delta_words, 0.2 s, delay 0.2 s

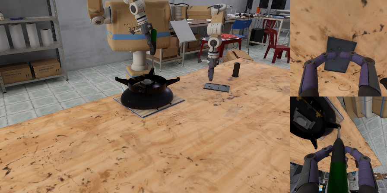R 43 294 1258, 36 93 -5, 14 0 99, 26, tips 0 -22 145, 0 21 146. L 398 496 1259, 0 100 0, 16 0 99, 5, tips 0 11 130, 0 -10 130. Base. Camera 542, 0 43 90, 100 0 0

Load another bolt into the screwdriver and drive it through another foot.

R right 1 down 3 close 15t500528487i500462479 L right 0t500500500i500500500 B500500500
